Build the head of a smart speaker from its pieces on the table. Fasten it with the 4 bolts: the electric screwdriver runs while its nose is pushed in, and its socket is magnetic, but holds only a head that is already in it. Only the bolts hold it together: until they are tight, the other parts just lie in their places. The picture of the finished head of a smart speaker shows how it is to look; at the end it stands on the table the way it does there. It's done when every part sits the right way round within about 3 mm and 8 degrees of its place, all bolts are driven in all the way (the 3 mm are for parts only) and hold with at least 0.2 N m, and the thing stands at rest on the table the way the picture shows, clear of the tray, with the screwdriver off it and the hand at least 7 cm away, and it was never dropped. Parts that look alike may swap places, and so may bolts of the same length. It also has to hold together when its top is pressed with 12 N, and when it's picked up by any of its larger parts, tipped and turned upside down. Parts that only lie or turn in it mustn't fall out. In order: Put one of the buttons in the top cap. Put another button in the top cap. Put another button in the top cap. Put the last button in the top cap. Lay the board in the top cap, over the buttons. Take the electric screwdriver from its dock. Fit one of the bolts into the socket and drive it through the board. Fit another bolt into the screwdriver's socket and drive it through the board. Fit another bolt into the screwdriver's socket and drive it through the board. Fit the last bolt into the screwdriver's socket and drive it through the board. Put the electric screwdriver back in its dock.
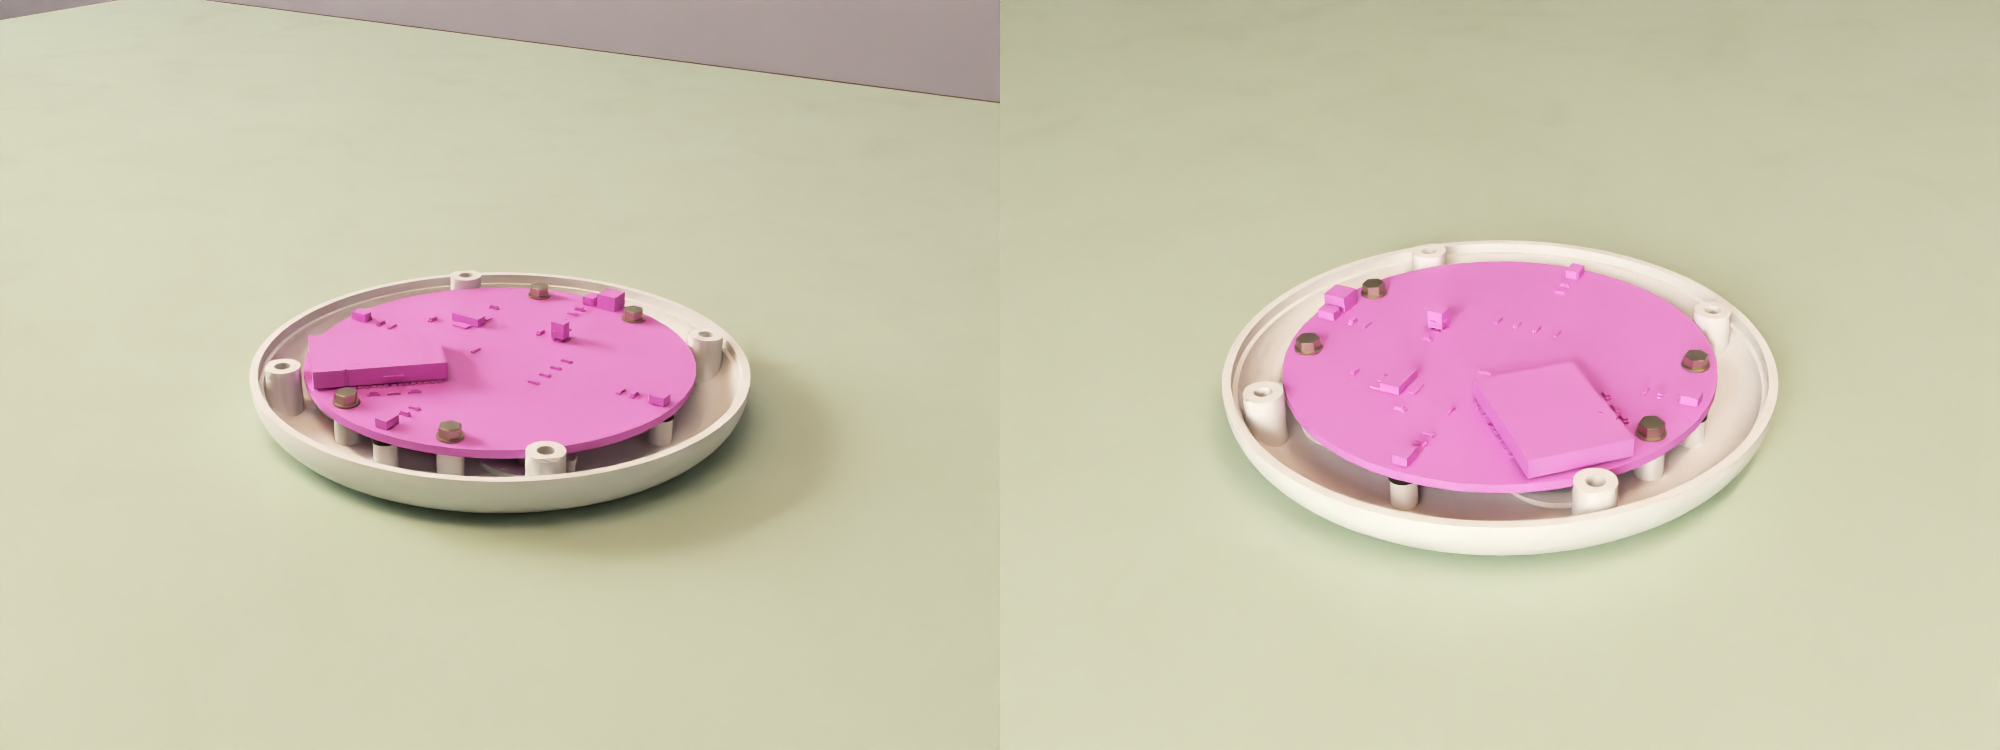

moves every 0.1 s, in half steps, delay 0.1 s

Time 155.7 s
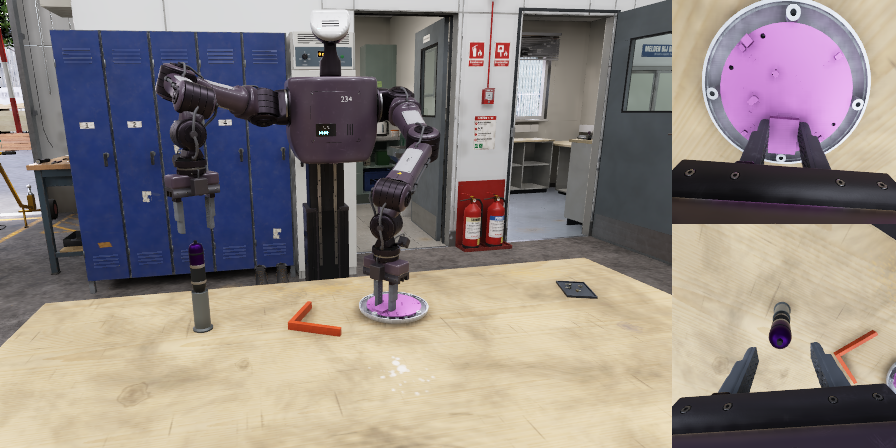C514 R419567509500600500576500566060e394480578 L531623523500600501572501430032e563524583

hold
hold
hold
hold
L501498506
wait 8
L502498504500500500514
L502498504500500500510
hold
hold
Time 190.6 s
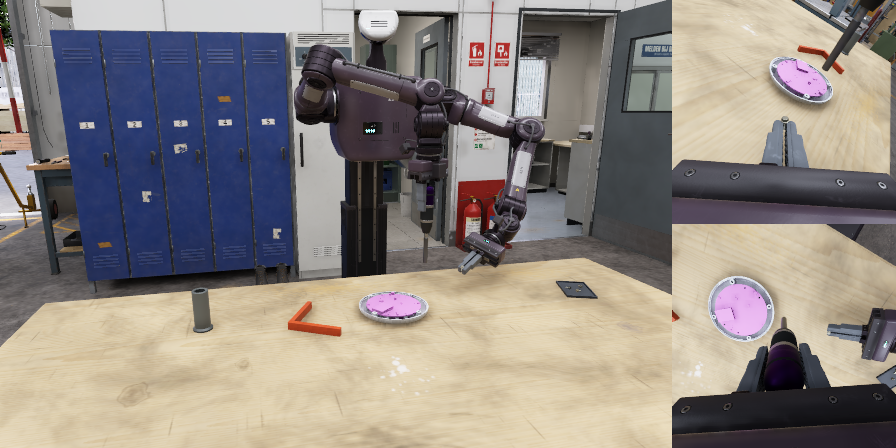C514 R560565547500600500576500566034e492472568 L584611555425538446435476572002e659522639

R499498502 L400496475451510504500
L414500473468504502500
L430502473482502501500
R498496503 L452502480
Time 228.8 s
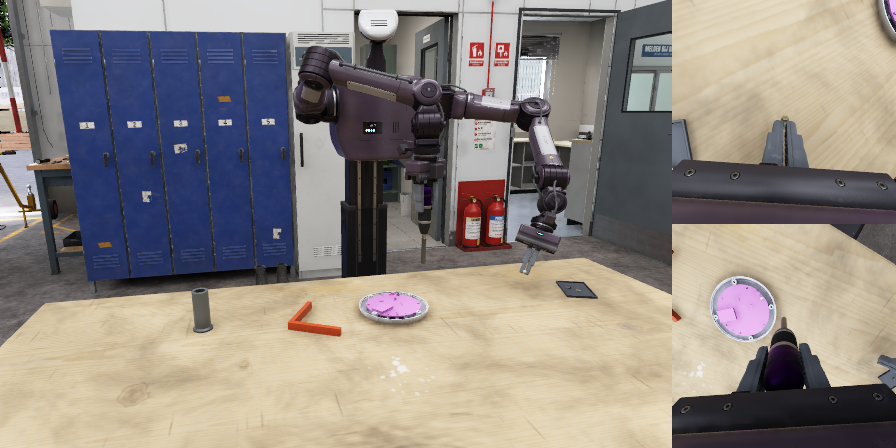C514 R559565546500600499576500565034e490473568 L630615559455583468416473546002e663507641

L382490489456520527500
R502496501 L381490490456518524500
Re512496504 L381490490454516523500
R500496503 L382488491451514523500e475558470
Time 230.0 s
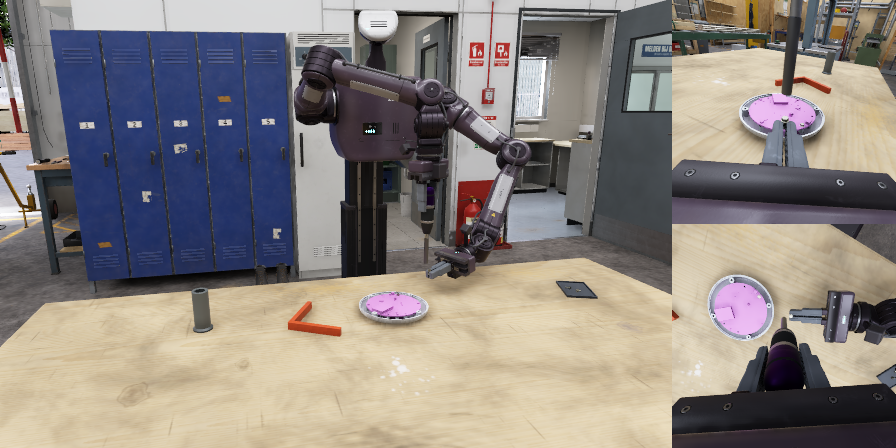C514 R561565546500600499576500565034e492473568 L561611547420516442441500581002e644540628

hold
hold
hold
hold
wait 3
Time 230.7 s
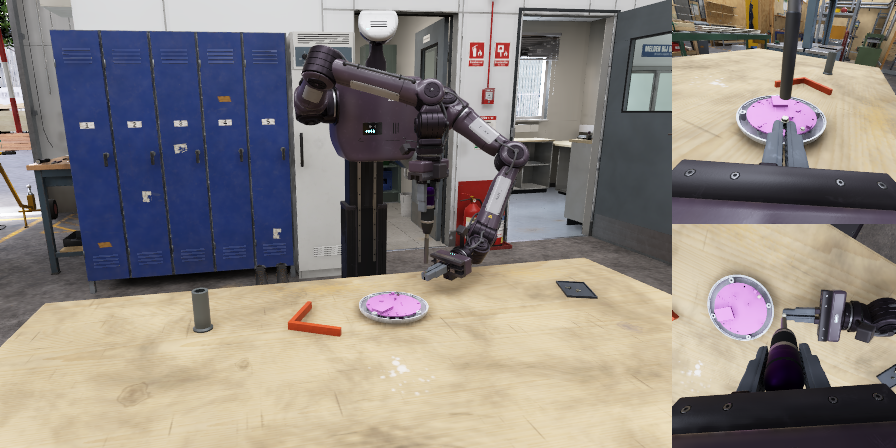C514 R561565546500600499576500565034e492473568 L560612547420516442441500581002e643540628

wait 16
R496500502
R495508503
R495516506
R496518505
R498516503
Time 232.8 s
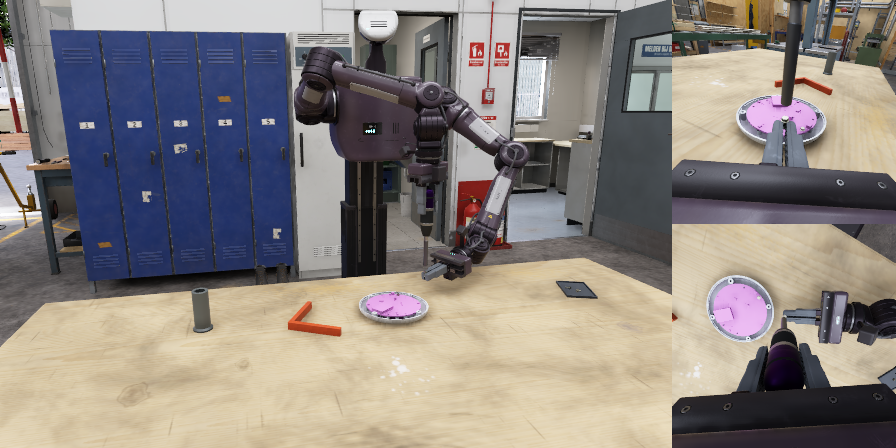C514 R560567547500600500576500565034e492474568 L560612547420516442441500581002e643540628

R499510504
R498506503 L499498502
R496504502
hold
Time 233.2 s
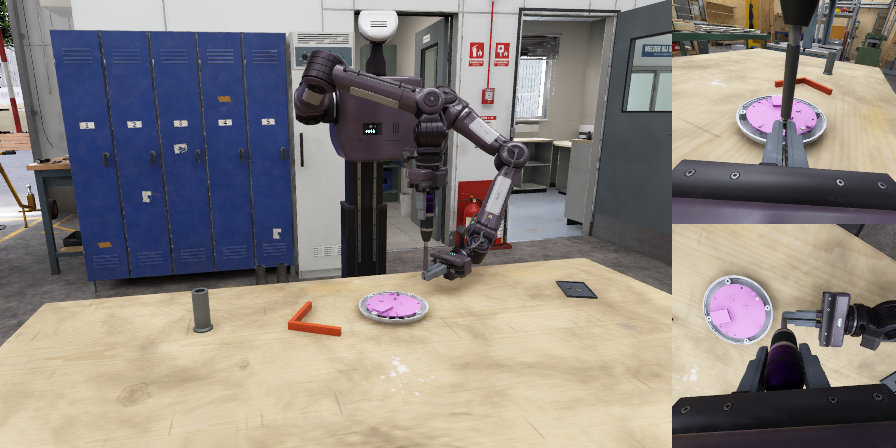C514 R561571547500600499576500565034e493476567 L560612547420516442441500581002e643540628

hold
hold
R498498503
hold
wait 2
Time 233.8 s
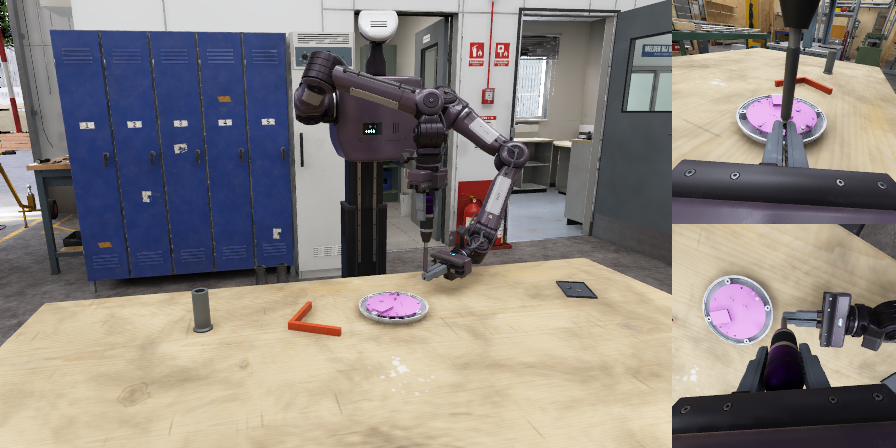C514 R561571547500600499576500565034e493476567 L560612547420516442441500581002e643540628

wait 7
R499502502
R499506502
R499508502
R498510503
hold
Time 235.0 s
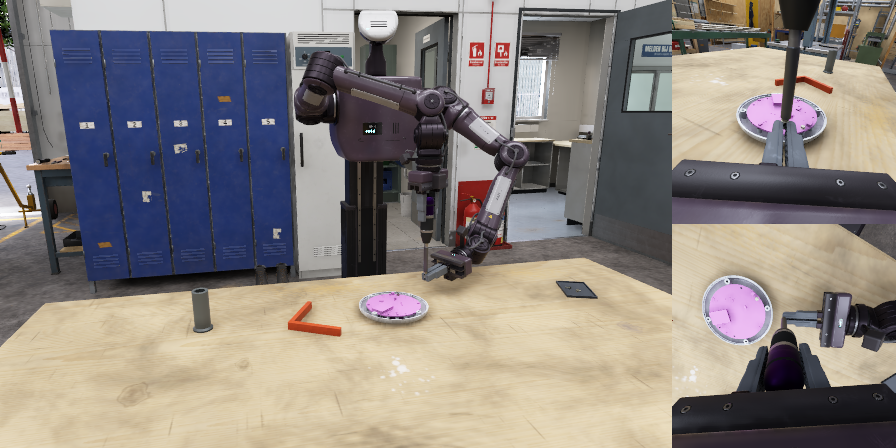C514 R561572547500600500576500565034e493477567 L560612547420517442441500581002e643540627

hold
R496500502
R496496502
R496494502
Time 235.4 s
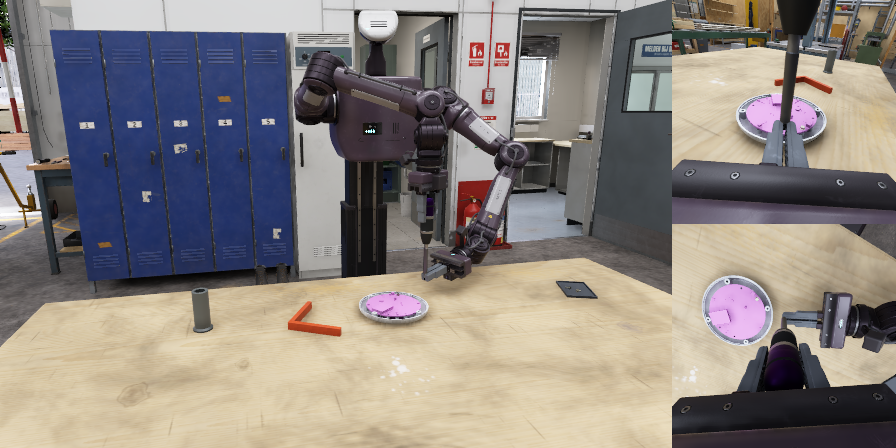C514 R561572547500600499576501566034e493477567 L560612547420517442442500581002e643540627

hold
hold
hold
hold
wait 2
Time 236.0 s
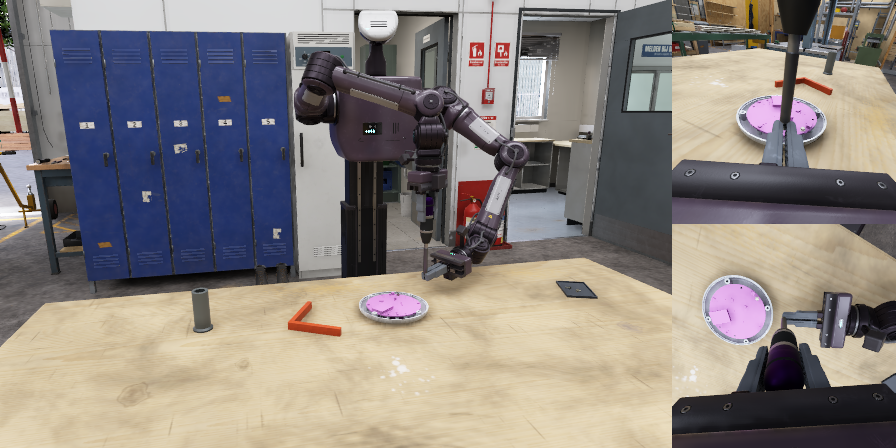C514 R560572547500600499576500565034e493477567 L560612547420516442441500581002e643540627

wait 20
L499498502500500500515
L499498502500500500509
hold
hold
R498490503
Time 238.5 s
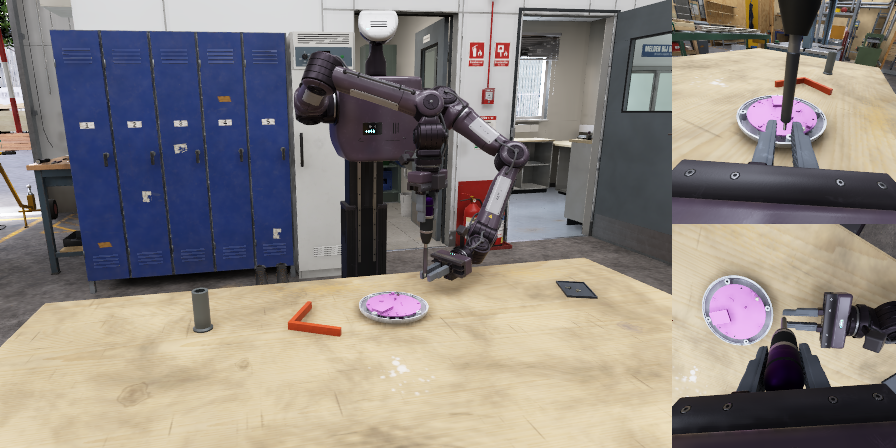C514 R560572547500600499576500565034e493477567 L560612546420516442441500581017e643540628

R499478502
R491472493 L493500499501500498500
R477476477e490486503 L485502493505500494500
R459486458 L468504480511500486497
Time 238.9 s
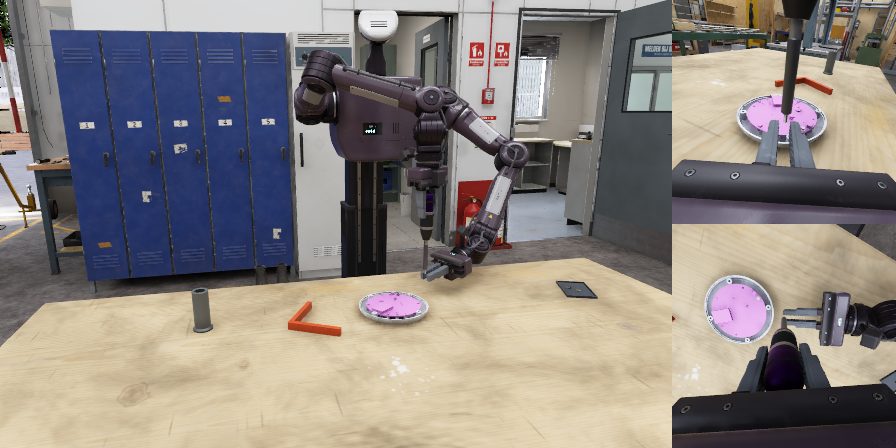C514 R560569546500600499576500565034e492475568 L560612546420516442441500581011e643540627

R441494439 L450510466517500475505
R430500424 L437516458523500467490
R426502419e480502497 L429518454527500463500
R428504420 L433516455524500466500
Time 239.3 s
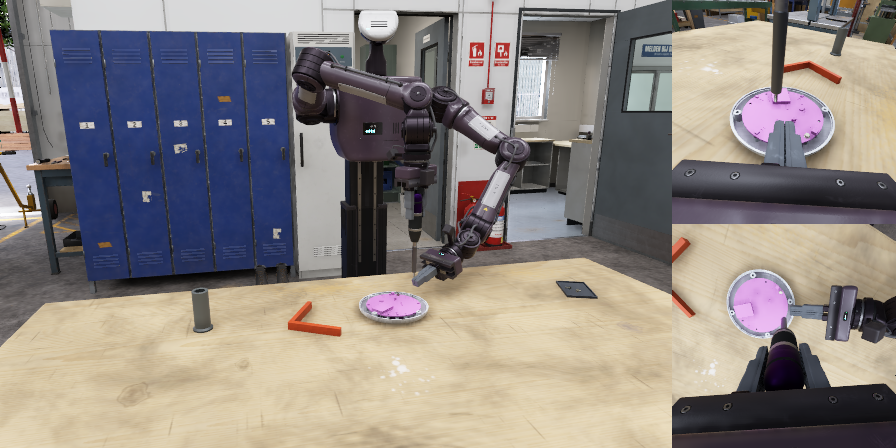C514 R549568533500600500576500565034e485474567 L550614539424536445441500581000e640536618

R431502426 L444518461517500475500
R442514441 L458518472510500485500
R461532462 L474512485
R478540483 L488506493501500498500
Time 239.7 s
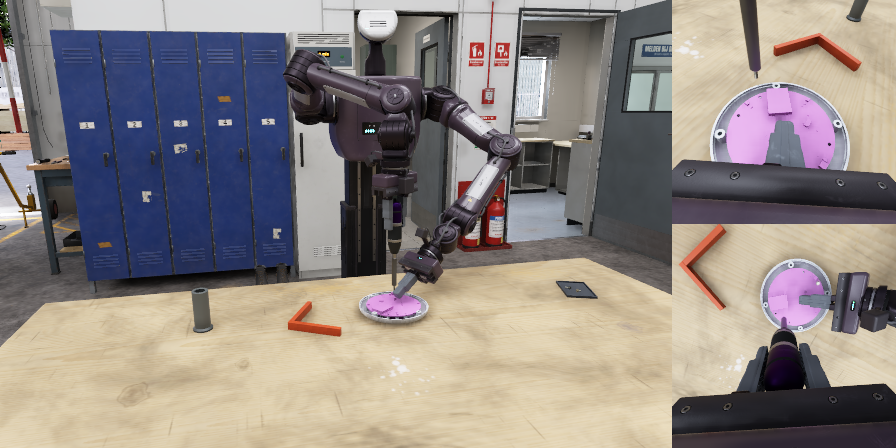C514 R534570517501600500576500565034e481476566 L538619530433556452442500581000e629534606

R494534495 L494504498
R499520502 L496500499
hold
R499498504
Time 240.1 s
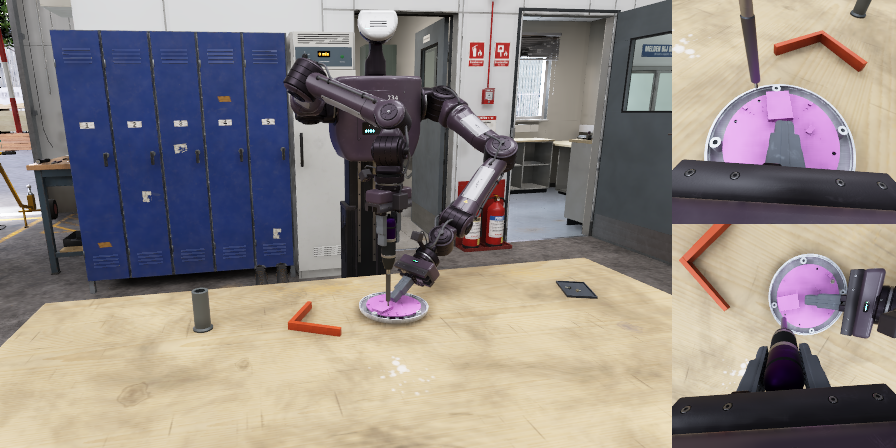C514 R531578514500600499576500565034e482481565 L536620529433557452442500581000e626535605

L500498503
hold
hold
hold
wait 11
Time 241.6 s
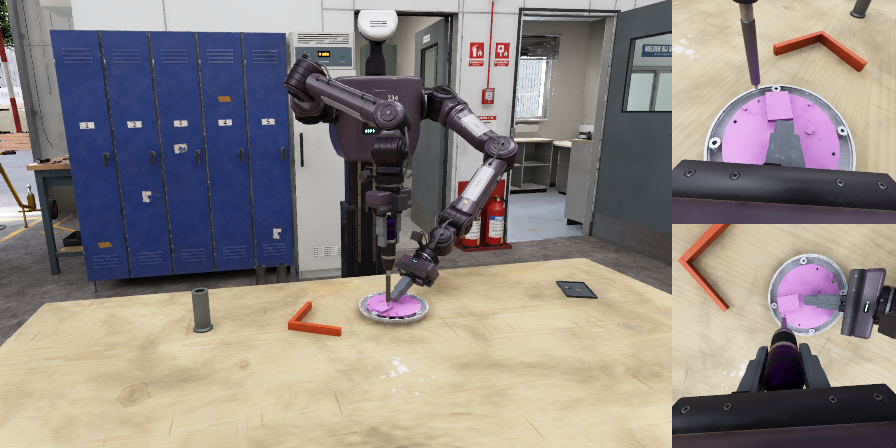C514 R531578514500600499576500565034e482481565 L535620529433557452442500581000e626535605

hold
hold
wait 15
R499502504 L500502503
R501510506 L502506501
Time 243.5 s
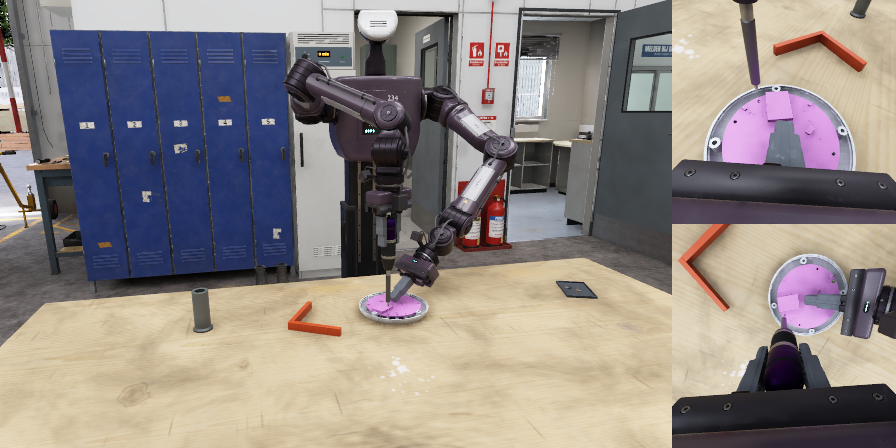C514 R531578514500600499576500565034e482481565 L535620529433557452442500581000e626535605

R499516507e514510498 L502508501
R499514504 L500510500
R499508504 L500508503
R498504503 L499510504
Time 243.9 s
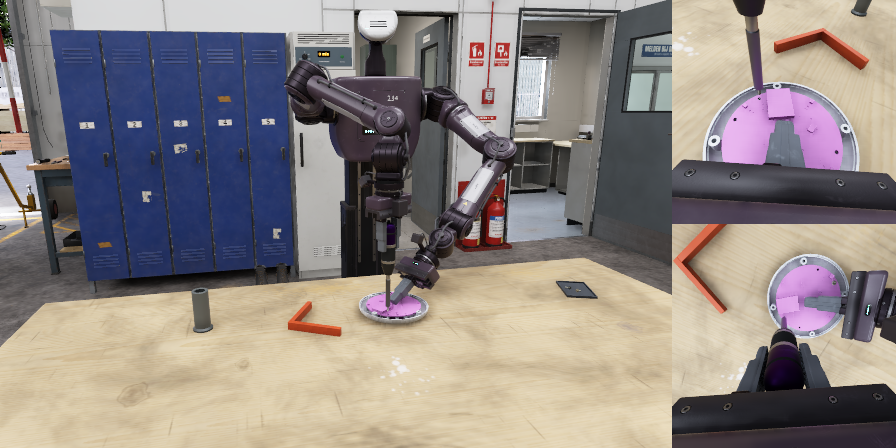C514 R531582514500600499576500565034e482482565 L536622528433557452442500581000e625536605

R499504502 L501510506
R499504502
R500504503 L503510505502500497500
R499502502
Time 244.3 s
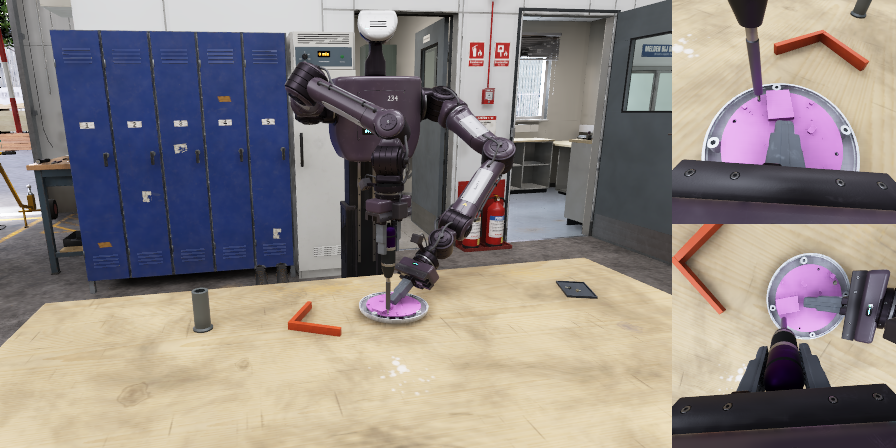C514 R531583515500600499576500565034e483483565 L535622528433556452442500581000e625536605

R499500502
hold
hold
hold
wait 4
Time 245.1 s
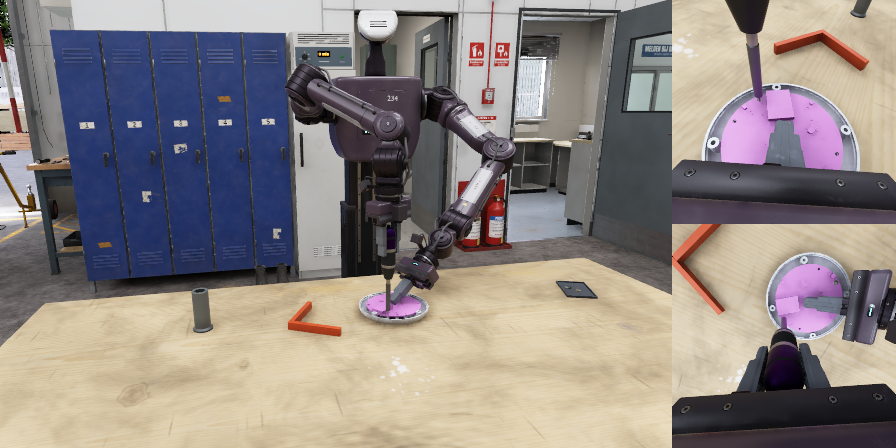C514 R531584514501600499576500565034e483484565 L535622528433556452442500581000e625536605

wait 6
R499502502
R499506502
R499508502
R499506502
R498504503
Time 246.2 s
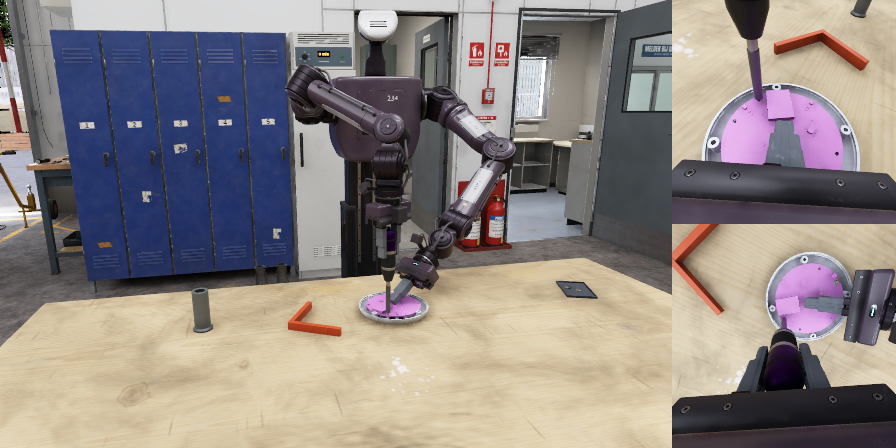C514 R532586514501600500576500565034e483485564 L535622528433556452442500581000e625536605

R499506504
hold
R499506502
hold
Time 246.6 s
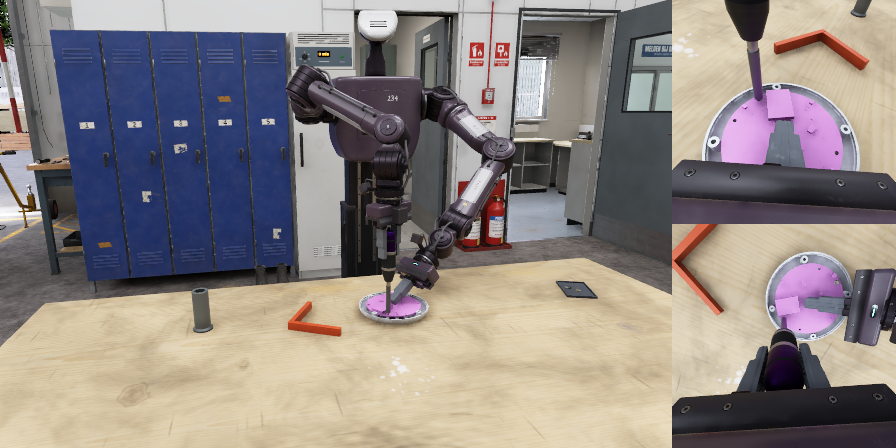C514 R532586514500600499576500565034e483485564 L535622528433557452442500581000e625536605

hold
R499506502
R499508502
Re502518497
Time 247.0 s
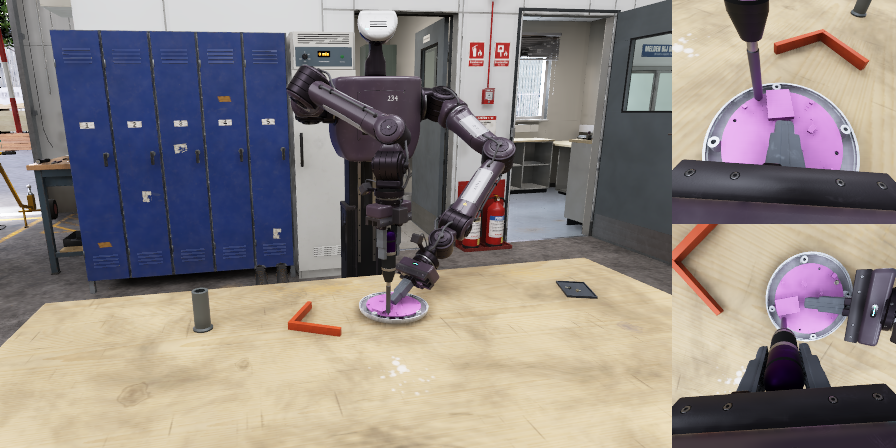C514 R532586514500600500576500565034e484485564 L535622528433557452442500581000e625536605

hold
R498506503
R498508503
hold
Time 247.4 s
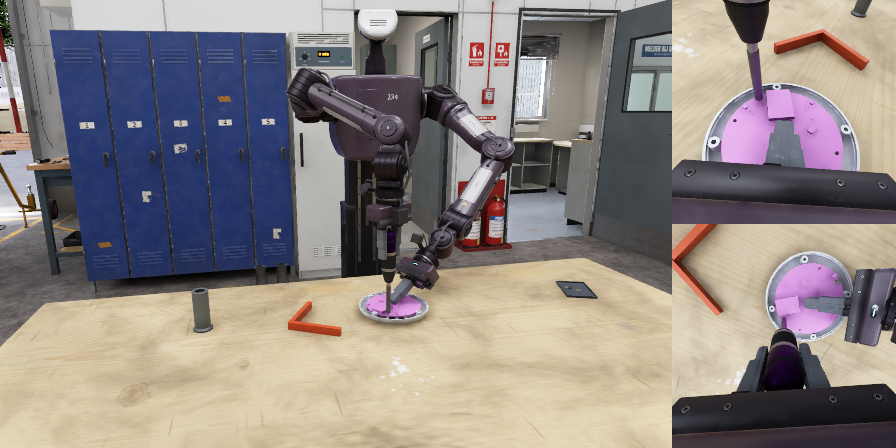C514 R532586514500600500576500565034e483487564 L535622528433556452442500581000e624535605

hold
R498508503
hold
R498508503
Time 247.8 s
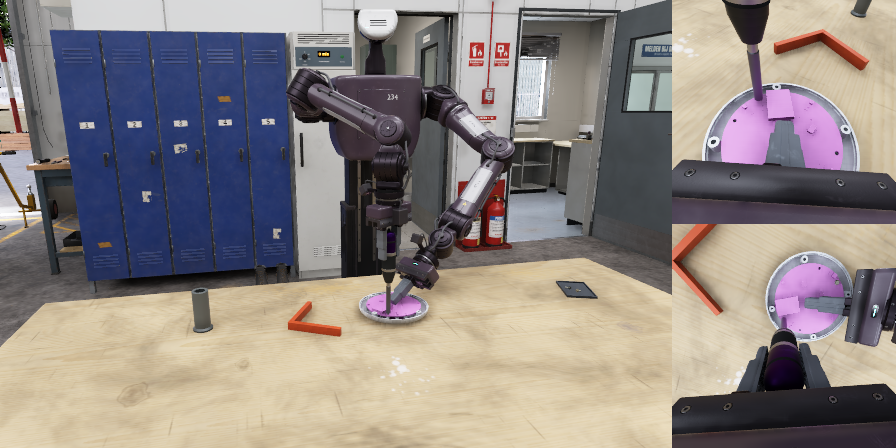C514 R532587514500600500576500565034e483487564 L535622528433556452442500581000e624535605

hold
R498508503
hold
R498508503
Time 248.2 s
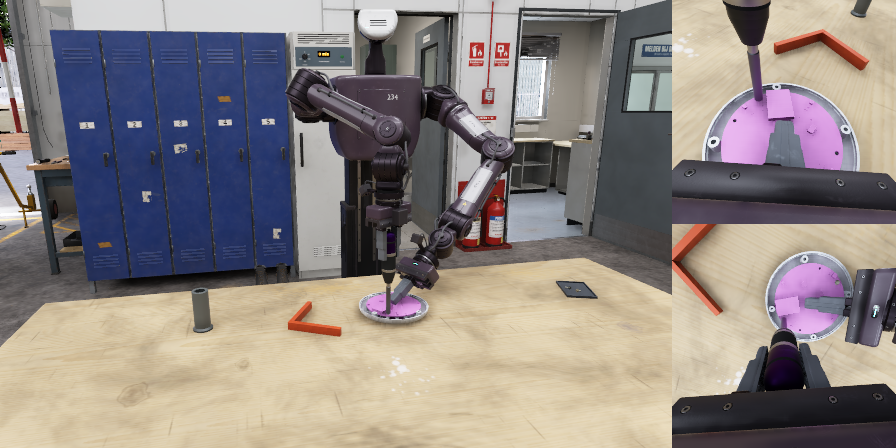C514 R532587514501600500576500565034e483487564 L535622528433556452442500581000e624535605

hold
R499510502
hold
hold
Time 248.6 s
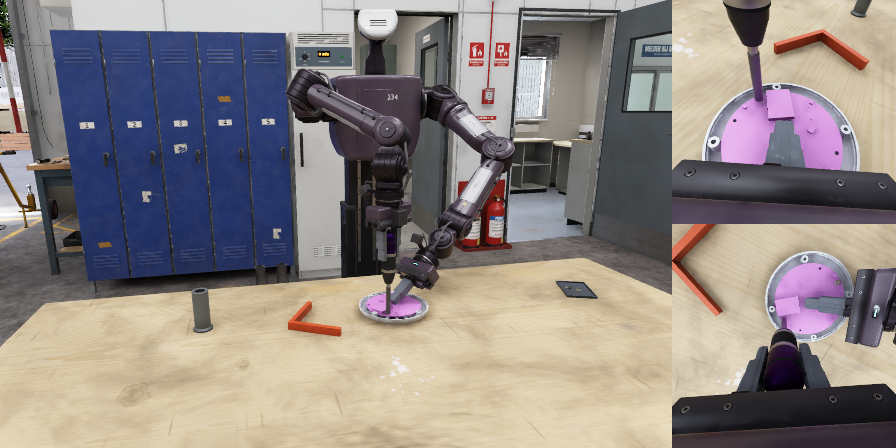C514 R532587514501600500576500565034e483487564 L535622528433556452442500581000e624535605

R498508503
hold
R498508503
R498510503
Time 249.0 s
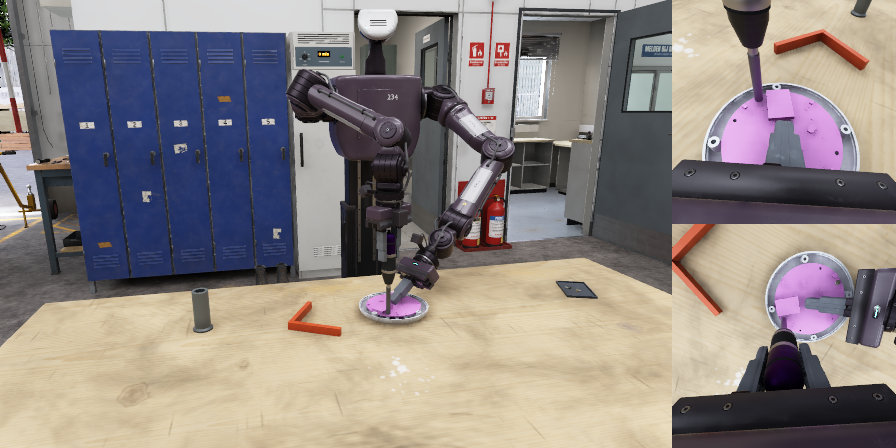C514 R532588514501600500576500565034e483488564 L535622528433556452442500581000e624535605

hold
hold
hold
hold
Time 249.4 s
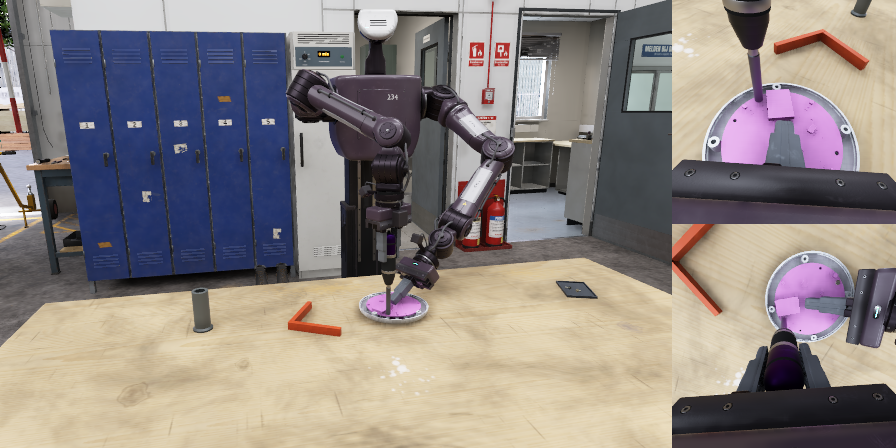C514 R532588514501600500576500565034e483488564 L535622528433557452442500581000e624535605

hold
hold
hold
hold
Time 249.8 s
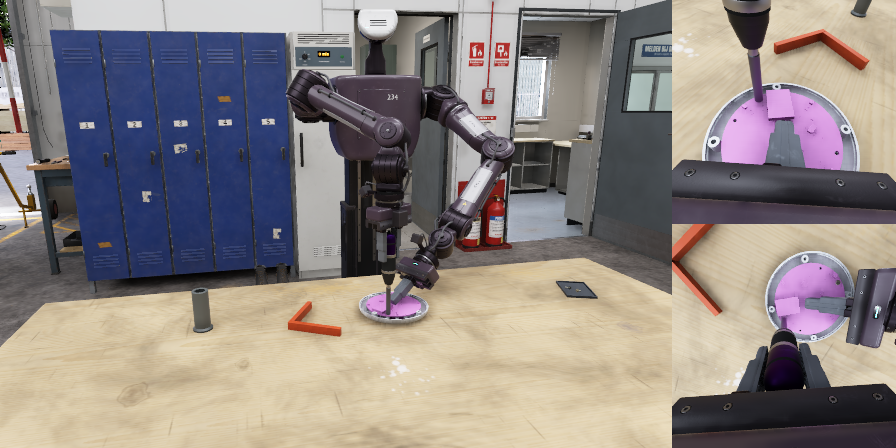C514 R532588514501600500576500565034e483488564 L535622528433557452442500581000e624535605

hold
hold
R498504503
R498496503
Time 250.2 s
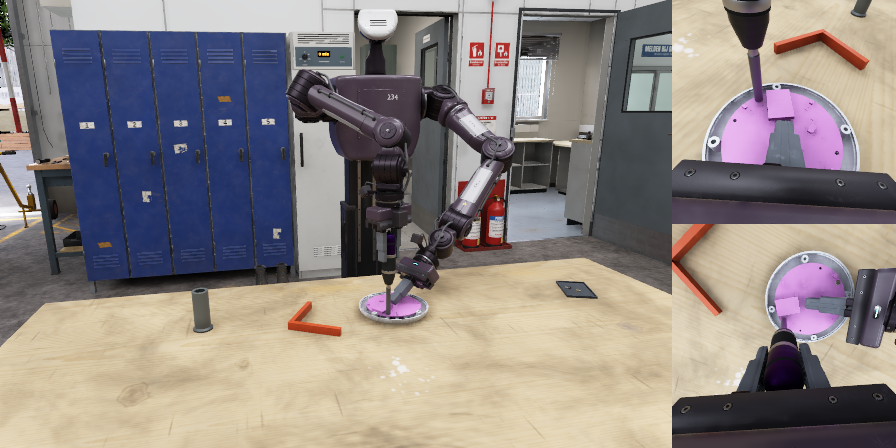C514 R532588514501600500576500565034e483488564 L535622528433557452442500581000e624535605

R498488503
R498482503
R499466502 L502504507
R499452504 L504494508
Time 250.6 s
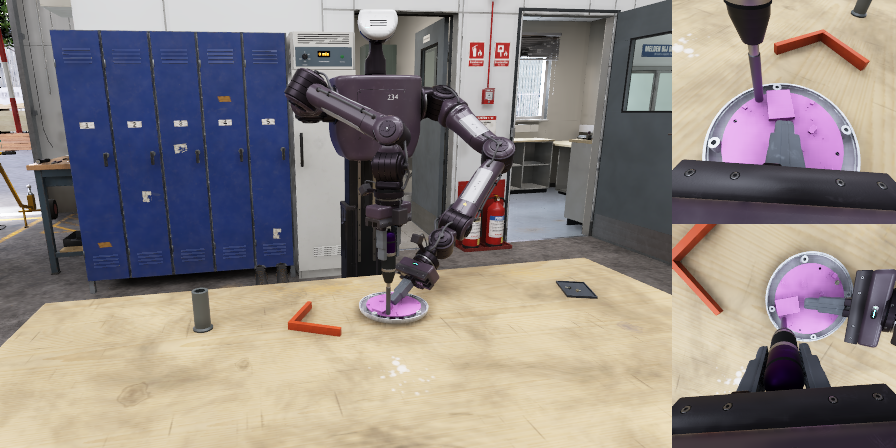C514 R531585514500600500576500565034e482485564 L535622528433557452442500581000e624535605

R501458506 L511478511
R499476504 L525462517503498500500
R500488503 L550466524510494500500
R500492503 L577480528521486499500
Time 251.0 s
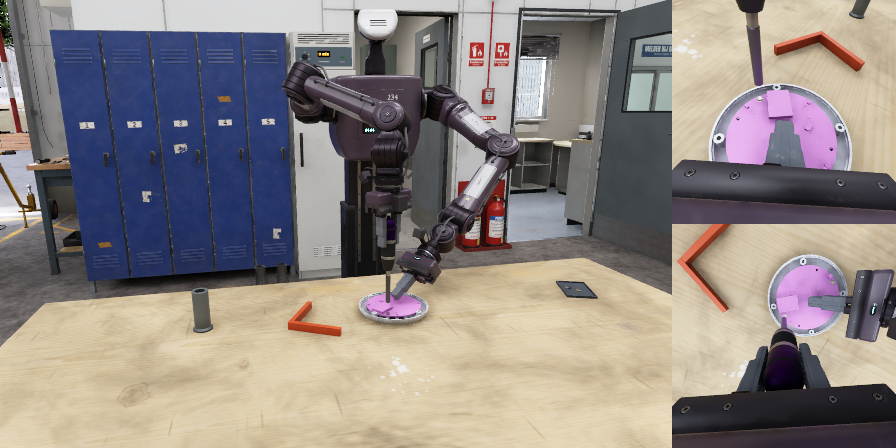C514 R531579514500600499576500565034e481482565 L538618530434558452441499581000e629532606

R500492503 L597492525531480496500
R499492504 L607498526535478497500
L609500527535476497500
R498494503 L606498530535474497500
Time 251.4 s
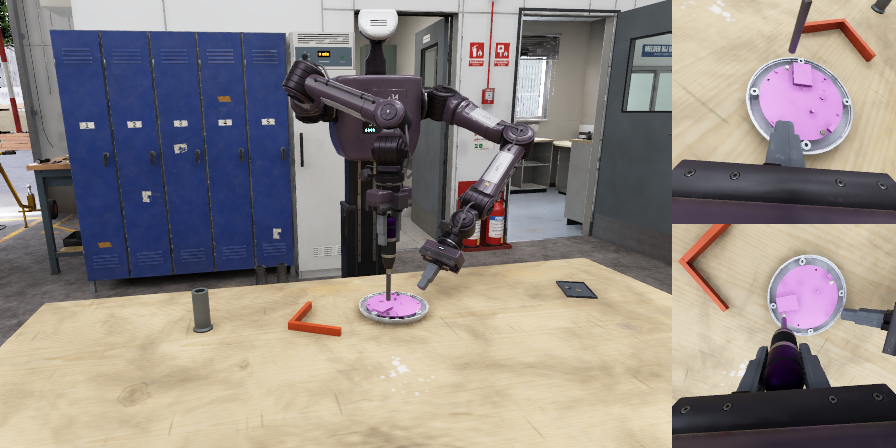C514 R532578514500600499576500565034e481482565 L558615536441568457431485570000e642525613

R499494504 L603496530534474496514e535464523
R500494503 L603498530533472493506
R499494502 L603500528532470492500
L603500528531470493500
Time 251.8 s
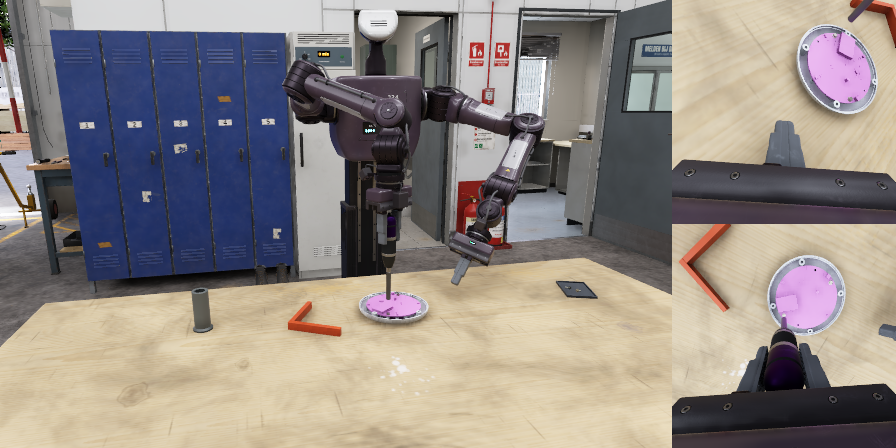C514 R532577515500600499576500565034e481482565 L582615542452580465417472549003e651517619

R498496503 L603498528529470492494
L603496528529468489500
L605496529529468489500
L605496529526468490500
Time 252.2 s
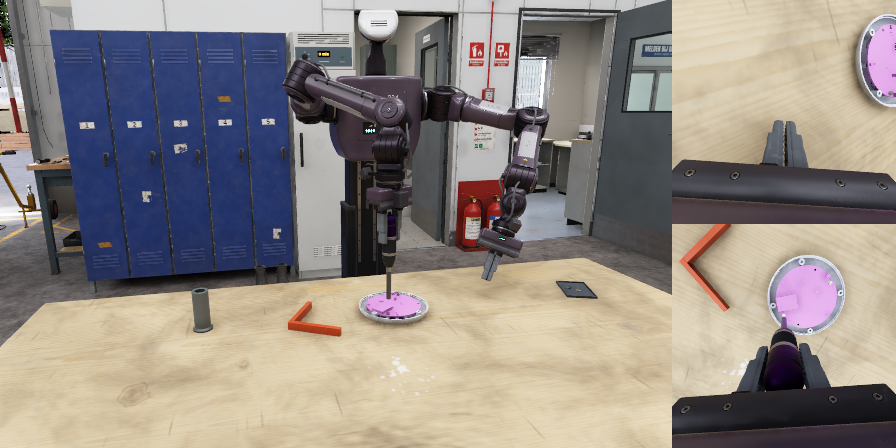C514 R532577514500600499576500565034e481482565 L605615548464590474407469521002e656513625

L606498527524466489500
L604498526524466486500
L604496526522466485500e501486493
Re510500500 L604498526520464485500
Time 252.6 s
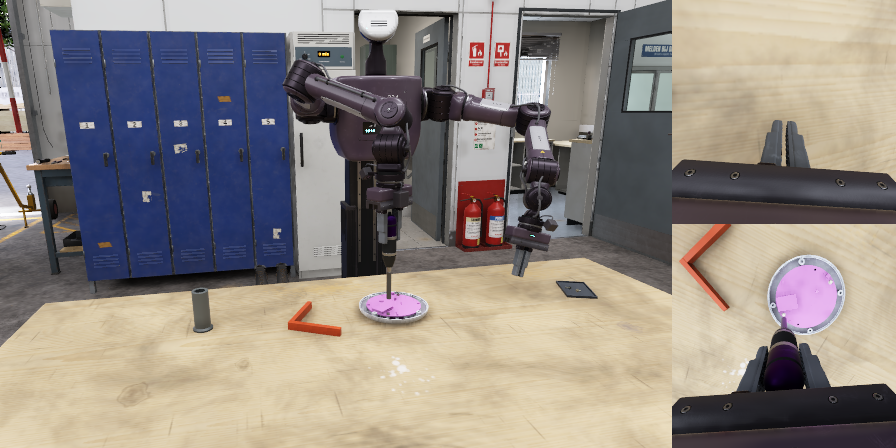C514 R532577514500600499576500565034e481482565 L629614553477596484403476491004e658510628

L603498525518464484504
L603500525518464484500
L595506524515468484500
L582514521512472484500
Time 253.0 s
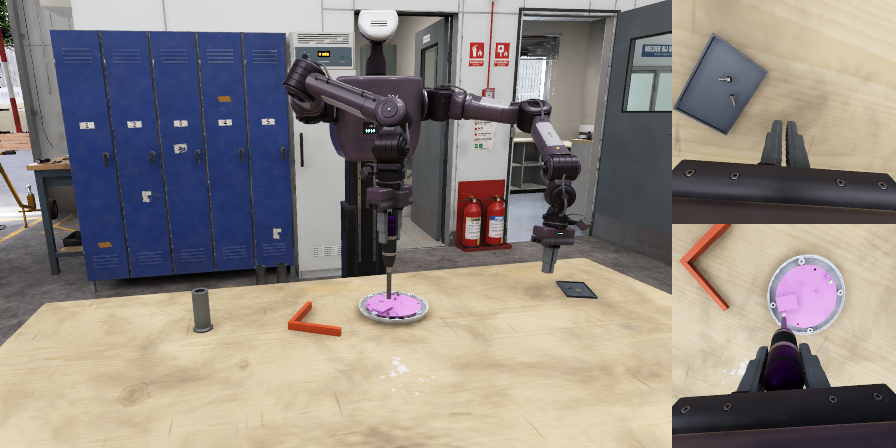C514 R532577514500600499576500565034e481481565 L652614559492599494408490462004e658507628

L555522518509482489500
L523524510505492494500
L503518505
hold
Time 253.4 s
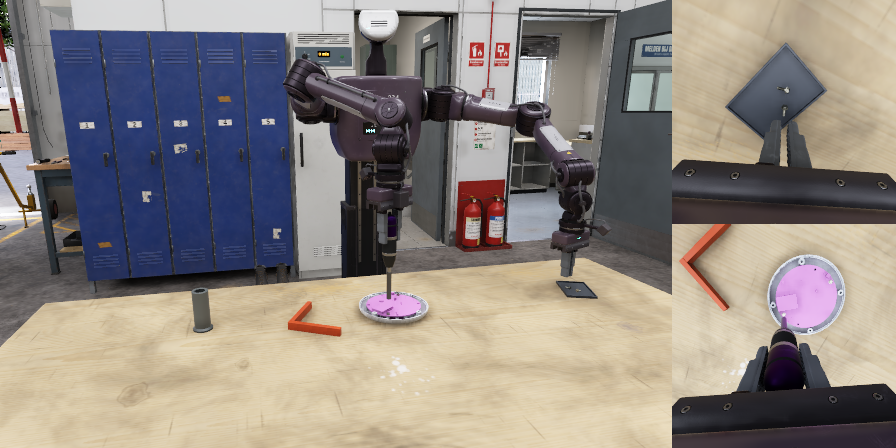C514 R532577514500600499576500565034e481481565 L665619562500600501414500449007e656509625

hold
hold
hold
hold
hold
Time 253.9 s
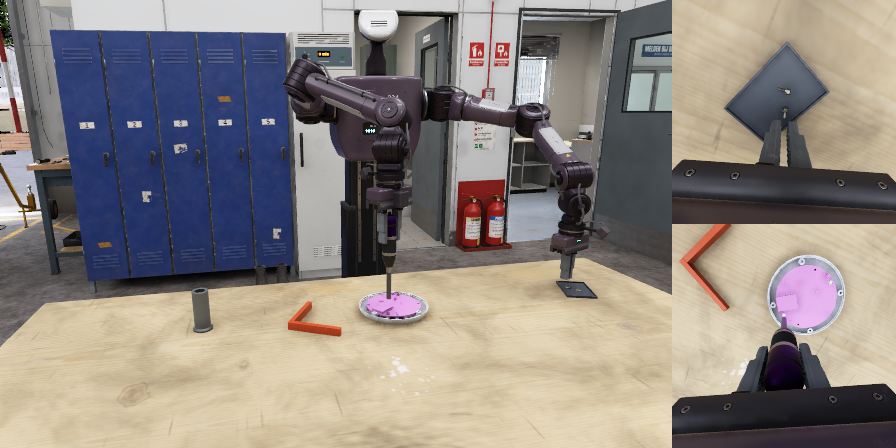C514 R532577514500600499576500565034e481481565 L665620562500600501414501449007e656510624

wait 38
L499498502
L499504502
L498514503500502500500
L496518502
L496518502500502500500
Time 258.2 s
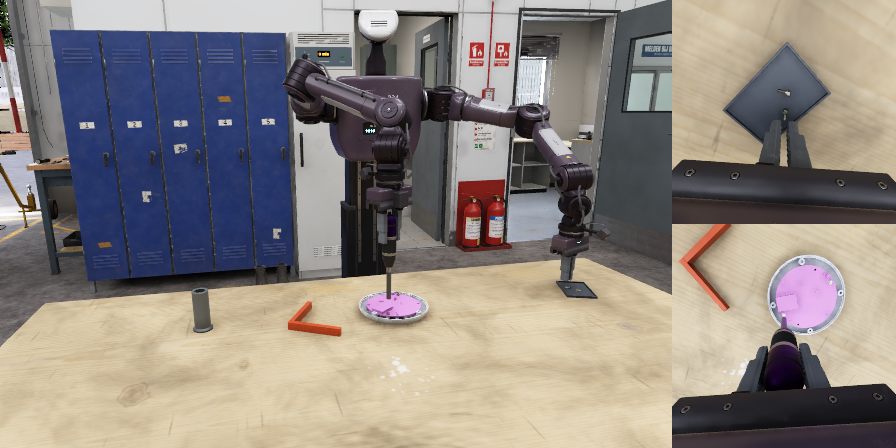C514 R532577514500600499576500565034e481481565 L665623562500600501414501449007e655512623

L497514500
L500508500
L501504496
L503500492
